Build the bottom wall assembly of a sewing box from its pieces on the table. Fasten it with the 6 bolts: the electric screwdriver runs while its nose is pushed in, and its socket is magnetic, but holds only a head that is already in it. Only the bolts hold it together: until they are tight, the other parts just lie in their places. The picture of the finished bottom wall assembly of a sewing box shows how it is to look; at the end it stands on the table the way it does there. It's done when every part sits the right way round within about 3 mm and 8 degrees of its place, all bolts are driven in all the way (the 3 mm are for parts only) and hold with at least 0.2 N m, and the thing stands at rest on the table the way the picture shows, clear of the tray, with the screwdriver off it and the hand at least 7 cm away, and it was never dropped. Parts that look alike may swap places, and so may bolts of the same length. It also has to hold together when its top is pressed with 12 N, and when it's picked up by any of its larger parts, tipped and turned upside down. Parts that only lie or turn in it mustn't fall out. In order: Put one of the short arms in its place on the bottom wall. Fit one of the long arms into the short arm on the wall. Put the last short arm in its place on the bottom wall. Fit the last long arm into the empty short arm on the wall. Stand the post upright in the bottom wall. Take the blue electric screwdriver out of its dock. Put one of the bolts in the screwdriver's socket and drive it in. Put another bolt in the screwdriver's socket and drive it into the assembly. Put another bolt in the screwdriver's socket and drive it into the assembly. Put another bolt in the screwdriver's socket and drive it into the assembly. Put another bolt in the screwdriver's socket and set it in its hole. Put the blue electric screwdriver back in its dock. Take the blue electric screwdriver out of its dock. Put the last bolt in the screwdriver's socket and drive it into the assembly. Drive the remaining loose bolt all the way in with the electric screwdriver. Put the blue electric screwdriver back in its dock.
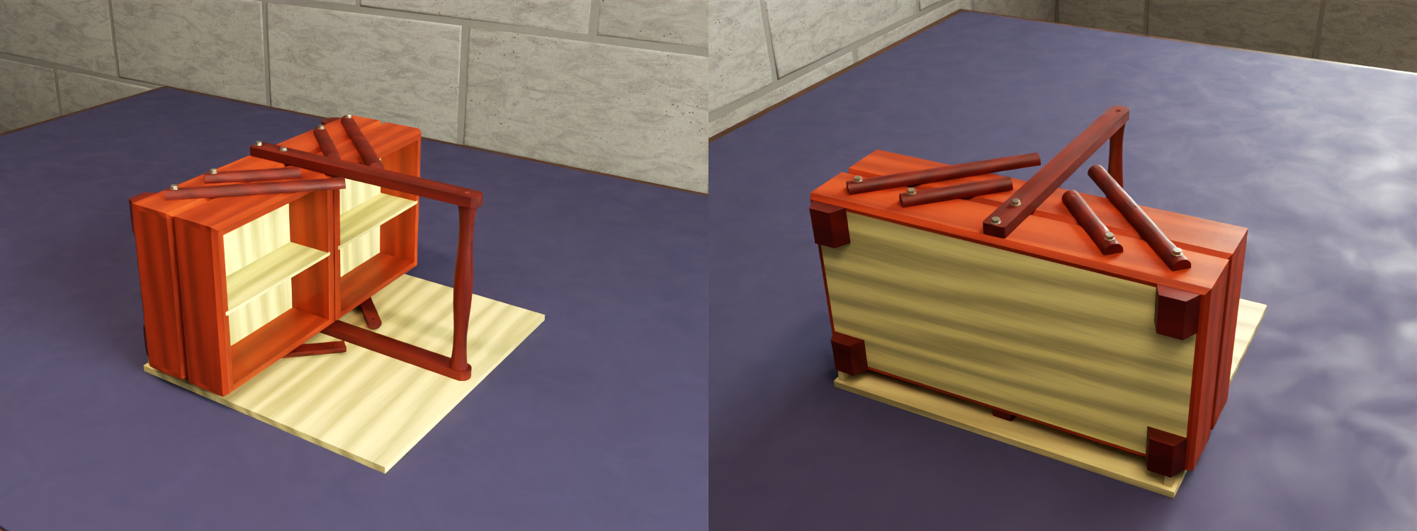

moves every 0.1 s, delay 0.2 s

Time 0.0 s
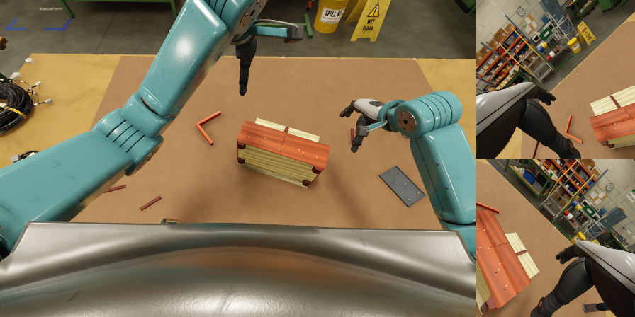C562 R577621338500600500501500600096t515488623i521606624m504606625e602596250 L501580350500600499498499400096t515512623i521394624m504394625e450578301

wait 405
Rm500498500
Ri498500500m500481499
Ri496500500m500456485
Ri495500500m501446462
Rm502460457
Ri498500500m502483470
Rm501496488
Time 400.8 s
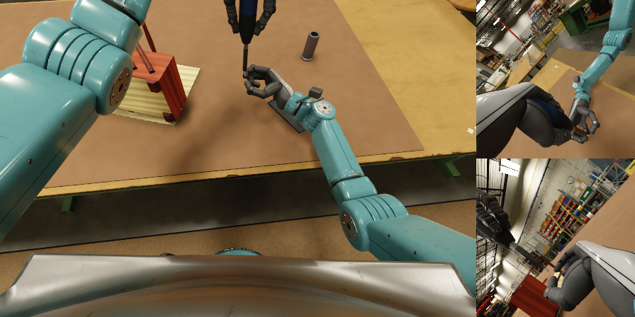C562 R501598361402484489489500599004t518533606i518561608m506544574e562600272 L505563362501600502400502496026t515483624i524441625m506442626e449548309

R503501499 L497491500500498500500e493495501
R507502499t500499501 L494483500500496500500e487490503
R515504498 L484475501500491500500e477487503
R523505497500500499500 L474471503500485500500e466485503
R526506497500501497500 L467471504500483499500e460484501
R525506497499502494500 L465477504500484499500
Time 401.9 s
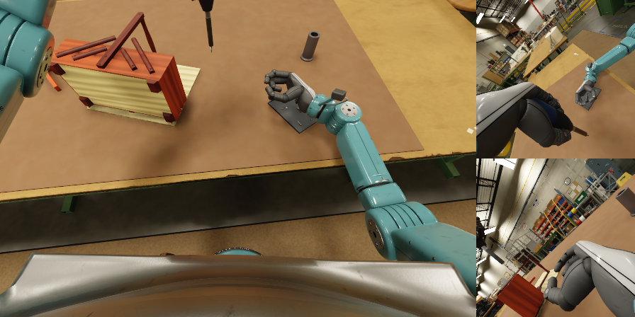C562 R516602360400498494494502600005t518532607i518561608m506544574e575601268 L483548364501600503407502463026t515483624i524441625m506442626e425541310

R516499501498507482500 L461499504500489500500
R515499501498506483500 L460499504499489501500t500485497
R514499501498506483500 L459498504499489501500
R514500501498507482500 L460498503500489500500
R515500501499507482500 L460499503500489500500
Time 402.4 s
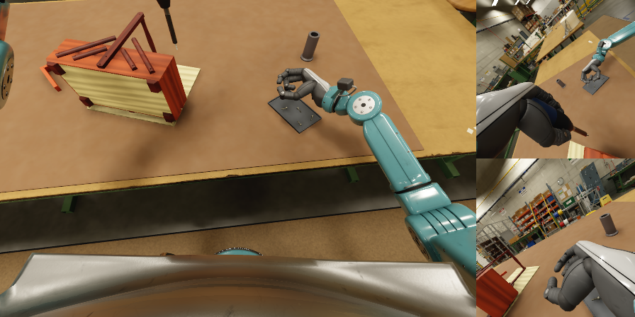C562 R524603361405530506508505600005t518532607i518561608m506544574e591596265 L462548367500600503417502444026t515483624i524441625m506442626e412543306

R515499501499507482500 L460500504500489500500
R515500502498507482500 L460499505500489501500
R515502502497507482500 L462499504500490501500
R515505502497507483500 L466500503500490500500
R515508502496508483500 L472502502500491500500
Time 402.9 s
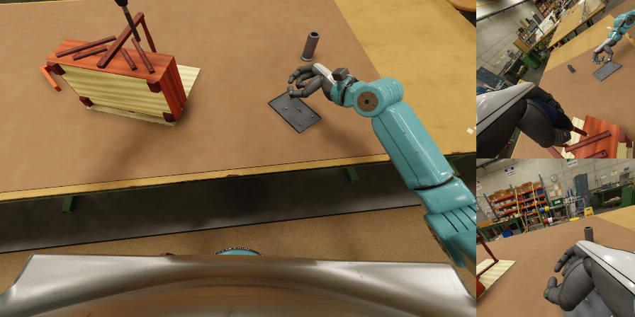C562 R533604362421559516521503598005t518532607i518561608m506544574e596592266 L441548369500600503430502429026t515483624i524441625m506442626e401544301

R515512501495508484500 L478503502500492501500
R515515501494509484500 L482503502500493501500
R515516502493510485500 L484504502500493500500
R515517503493510485500 L484504501500493500500
R514518503493509485500 L485504501500493500500
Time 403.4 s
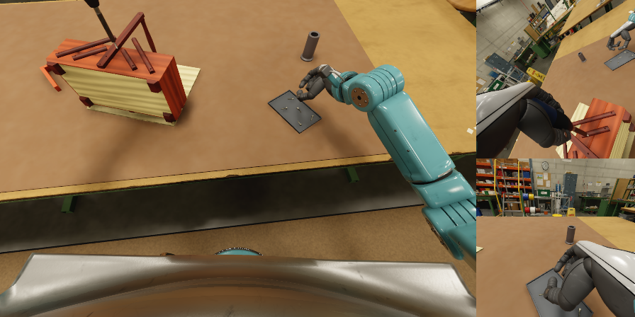C562 R542610363445581520536502593005t518532607i518561608m506544574e595591269 L427549370499600502442501419026t515483624i524441625m506442626e395544297

R514517502493509485500 L486504501500494500500
R513516502493509486500 L487504501500494500500
R511512502495507489500 L490502501500495500500
R507509501497505492500 L494501501500497500500
R504504500498503496500 L497500500
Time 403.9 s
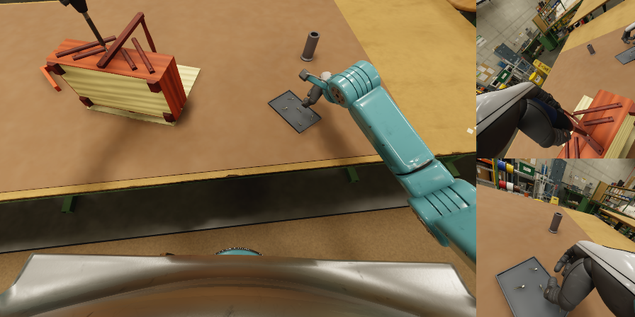C562 R551619364471594516552501585005t518532607i518561608m506544574e590591275 L419552371499600502452501412026t515483624i524441625m506442626e392546294

L499499499500499501500
R500500500
L500499500500500500500
hold
hold
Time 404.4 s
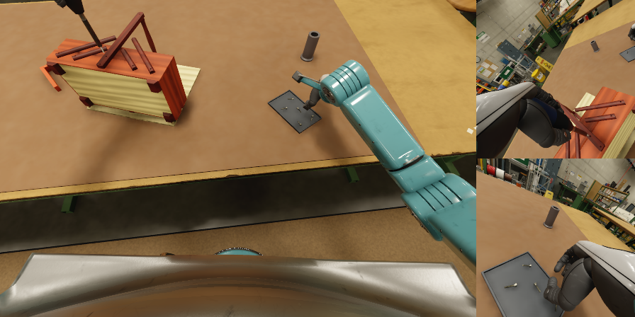C562 R553622365479597514556500583005t518532607i518561608m506544574e588590276 L417552371498600502455501411026t515483624i524441625m506442626e391546293

hold
hold
hold
hold
hold
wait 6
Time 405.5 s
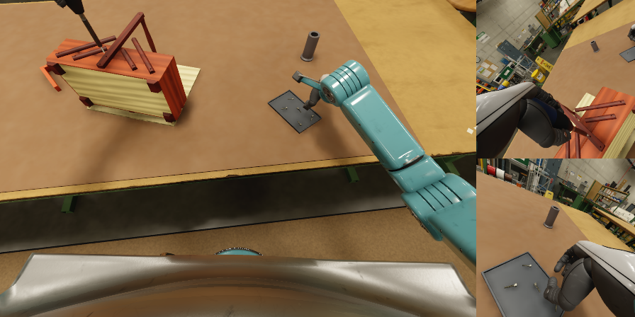C562 R553622365478597514556500583005t518532607i518561608m506544574e588590276 L417552371499600502455501411026t515483624i524441625m506442626e391546293

hold
hold
hold
hold
hold
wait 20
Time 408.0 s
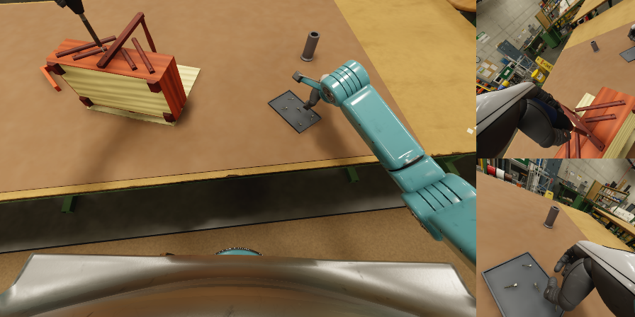C562 R553622365478597514556500583005t518532607i518561608m506544574e588590276 L417552371499600502455501411026t515483624i524441625m506442626e391546293

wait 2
L500499499
L500501498501500499500
L500503498
L500504499
L500503499
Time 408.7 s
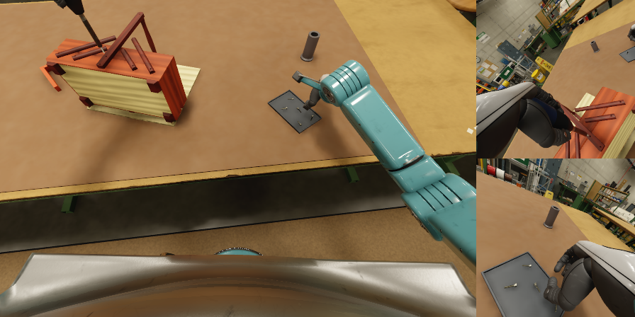C562 R553622365478597514556500583005t518532607i518561608m506544574e588590276 L417553371499600503455502411026t515483624i524441625m506442626e391547293

L500502499
hold
L500500500m500509495
hold
L500501500
